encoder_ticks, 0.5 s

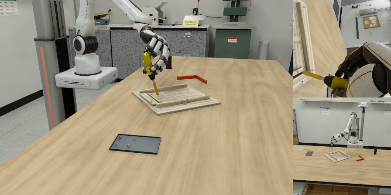R joints 19 7 120 -105 41 55, 571 -352 920, -13 -70 -70, 93 -34 17, 25, tips 23 41 177, 34 90 179, 8 84 178, -15 62 79, -31 60 72. Torso joints 380. Base. Camera 857 -1341 1167, -28 90 -34, 96 29 -1
2263,2133,3413,852,2510,2679,25,23,41,177,34,90,179,8,84,178,-15,62,79,-31,60,72,380,0,0,2048

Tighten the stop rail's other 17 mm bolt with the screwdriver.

2258,2136,3398,884,2518,2632,10,23,55,174,33,83,176,8,80,176,-15,62,79,-31,60,72,380,0,0,2048
